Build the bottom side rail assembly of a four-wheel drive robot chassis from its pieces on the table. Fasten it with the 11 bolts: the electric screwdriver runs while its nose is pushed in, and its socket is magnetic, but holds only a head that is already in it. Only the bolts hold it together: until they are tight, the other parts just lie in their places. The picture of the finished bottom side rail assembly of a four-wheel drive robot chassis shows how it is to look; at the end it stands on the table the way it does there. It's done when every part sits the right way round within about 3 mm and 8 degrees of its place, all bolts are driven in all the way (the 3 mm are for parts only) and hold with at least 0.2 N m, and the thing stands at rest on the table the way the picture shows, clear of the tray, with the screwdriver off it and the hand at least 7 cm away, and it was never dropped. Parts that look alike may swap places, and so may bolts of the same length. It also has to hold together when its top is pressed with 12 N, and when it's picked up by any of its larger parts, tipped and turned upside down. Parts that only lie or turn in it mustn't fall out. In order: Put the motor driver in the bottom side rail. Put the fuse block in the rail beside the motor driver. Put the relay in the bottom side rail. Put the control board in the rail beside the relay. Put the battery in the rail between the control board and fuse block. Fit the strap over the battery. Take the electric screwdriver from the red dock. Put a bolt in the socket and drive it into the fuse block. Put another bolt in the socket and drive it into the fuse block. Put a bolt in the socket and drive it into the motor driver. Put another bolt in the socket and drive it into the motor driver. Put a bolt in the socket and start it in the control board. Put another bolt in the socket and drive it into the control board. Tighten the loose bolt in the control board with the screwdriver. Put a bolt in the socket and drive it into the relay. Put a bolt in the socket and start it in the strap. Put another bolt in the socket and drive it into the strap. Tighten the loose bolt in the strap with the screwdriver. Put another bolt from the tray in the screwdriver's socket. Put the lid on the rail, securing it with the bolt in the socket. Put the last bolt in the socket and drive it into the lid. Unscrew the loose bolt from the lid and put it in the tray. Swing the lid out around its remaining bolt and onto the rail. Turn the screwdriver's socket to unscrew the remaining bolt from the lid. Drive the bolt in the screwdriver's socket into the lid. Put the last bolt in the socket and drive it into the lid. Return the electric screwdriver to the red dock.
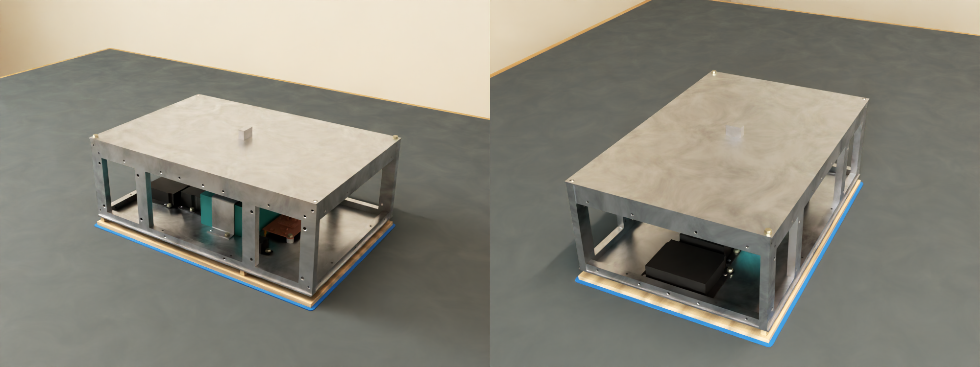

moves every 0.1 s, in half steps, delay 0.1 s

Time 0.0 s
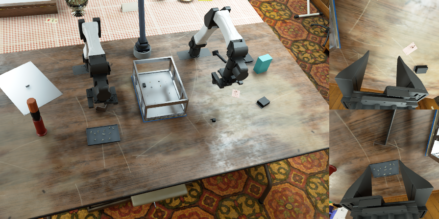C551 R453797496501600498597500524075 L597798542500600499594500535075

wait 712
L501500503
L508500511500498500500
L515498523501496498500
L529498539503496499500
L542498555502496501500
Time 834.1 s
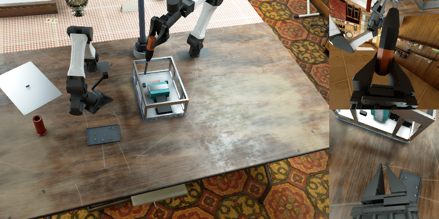C551 R463807505560576523563472427011 L507755546442521421581504441034

R482524464476468512500 L507546495497500496500
R482524464478468513500 L505534489493500501500
R482524464479468514500 L502516487491500504500
R481522466479468514500 L498498486
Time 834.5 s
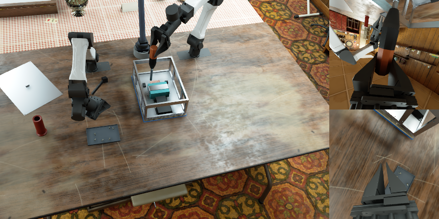C551 R460811498548585521578469446011 L511770546444530423581500441034

R480522465479468514500 L496484487
R480522465479468514500 L493474487486500511500
R480522463480466512504 L492468489
R480518461482466513500
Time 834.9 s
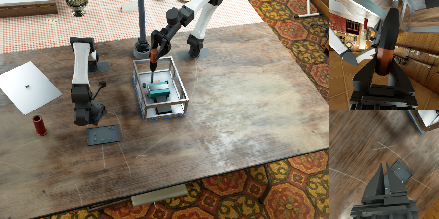C551 R456815491536592518590471468011 L512773546444531423581500441034

R480518459481466515500
R480516459483466516500
R480516461483466516500
R479516458483466516500
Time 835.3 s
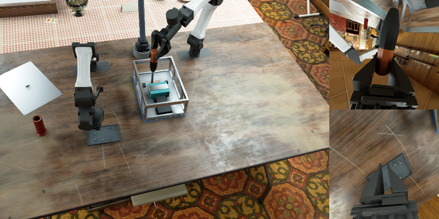C551 R453818484523597513597478492015 L512773546444531423581500441034

R480514459485466517503
R481512457486466515500
R482510455487466516497
R483508458487468516500
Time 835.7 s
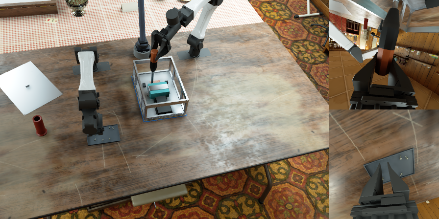C551 R449821476510599506598489515018 L512773546444531423581500441034

R486506461489472517500
R489504472492478512500
R492504480494484508500
R495502488497490505500
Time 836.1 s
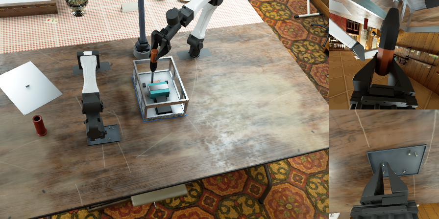C551 R447822470500600500595500531015 L512773546444531423581500441034

R498502495498494504503
hold
R500502500500500500497
hold
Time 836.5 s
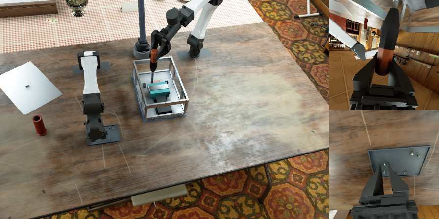C551 R447822469498600500594502535017 L512773546444531423581500441034

hold
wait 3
R500498500500500500503
hold
R500500500500500500497
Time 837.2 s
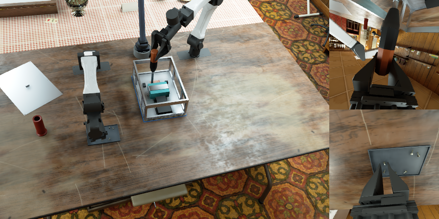C551 R447822469498600499594502535018 L512773546444531423581500441034

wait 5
R502500501500500500503
hold
hold
hold
R500500500500500500503
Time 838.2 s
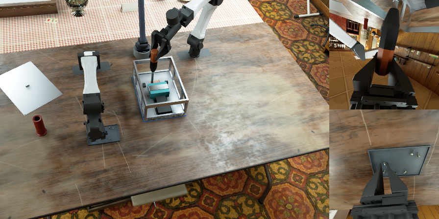C551 R447822469498600500594502534015 L512773546444531423581500441034

R500500500500500500497
hold
hold
hold
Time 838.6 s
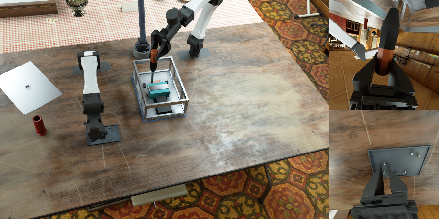C551 R447822469498600500594502534014 L512773546444531423581500441034

hold
hold
R500500500500500500503
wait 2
R501500498500500500497
hold
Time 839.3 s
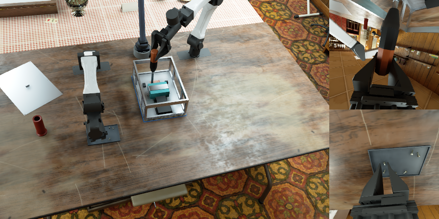C551 R447822469498600500594502534016 L512773546444531423581500441034

R500500500
hold
hold
hold
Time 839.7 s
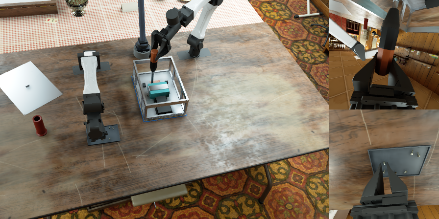C551 R447822469498600500594502534014 L512773546444531423581500441034

R500500500500500500503
hold
R502498501500500500497
hold
hold
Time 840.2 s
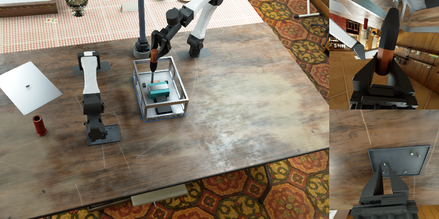C551 R447822469498600500594502534017 L512773546444531423581500441034

R500500500
R501502498 L491462487
R504506497498500499500 L492462485
R502510496 L491464482
R501516498 L490464479
R502514501 L489464481
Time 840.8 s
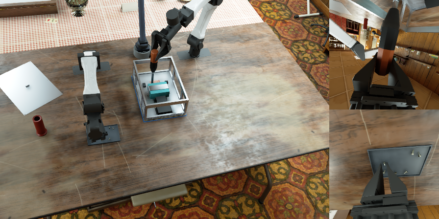C551 R447823468498600499594502534013 L512774545444531423581500441034

hold
L490466488
L489466490
L488468492
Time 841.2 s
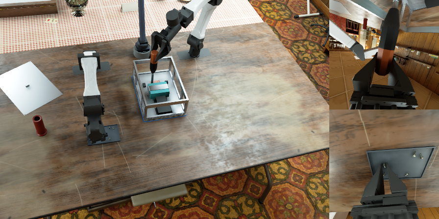C551 R447825468498600499594502534013 L512774544444530423581500441034

hold
hold
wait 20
L489464490
L488464492
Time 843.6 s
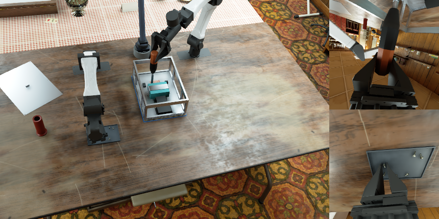C551 R447825468498600499594502534013 L512774544444530423581500441034

L487464494
hold
hold
hold
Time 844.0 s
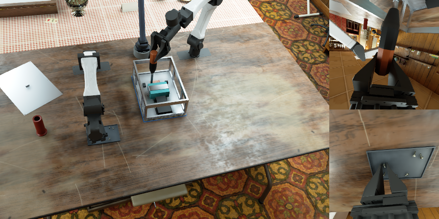C551 R447825468498600499594502534013 L511774545444530423581500441034

L492464489
L495466488
L496466487
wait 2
R501500498
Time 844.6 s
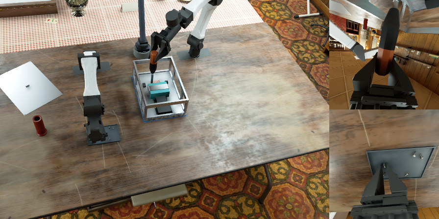C551 R447825468498600499594502534013 L511775545444530423581500441034

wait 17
L493464487
hold
L491464487
hold
hold
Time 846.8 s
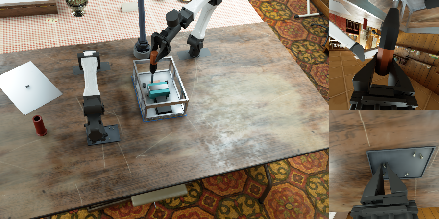C551 R447825468498600499594502534013 L512775544444530423581500441034

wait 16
L488464492
hold
L488464492
L487464494
hold
hold
L492462489
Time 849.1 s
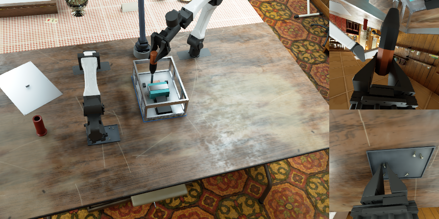C551 R447825468498600499594502534013 L511775545444531423581500441034

L493462487
L493462487
L493462487
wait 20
L492464489
L490466488
L490468488
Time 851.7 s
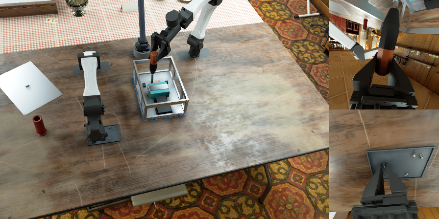C551 R447825468498600499594502534013 L512775545444531423581500441034

hold
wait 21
L492462489
L494458490
L494456490
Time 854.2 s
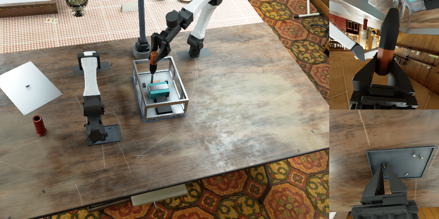C551 R447825468498600499594502534013 L511776544444530423581500441034

L493456492
L493456492
L494456490
L491458491
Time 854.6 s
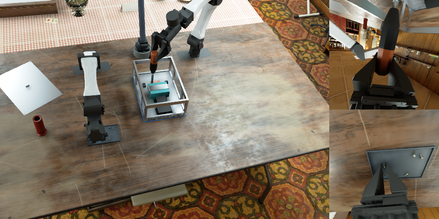C551 R447825468498600499594502534013 L512775545444530423581500441034

L488464492
hold
L490468488
hold
hold
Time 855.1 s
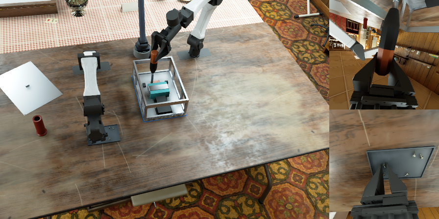C551 R447825468498600499594502534013 L512774544444530423581500441034

L492466489
hold
hold
hold
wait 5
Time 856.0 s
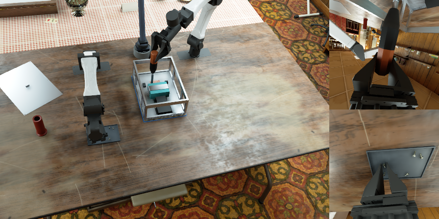C551 R447825468498600499594502534013 L512774544444530423581500441034

hold
hold
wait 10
L492466489
L492470489
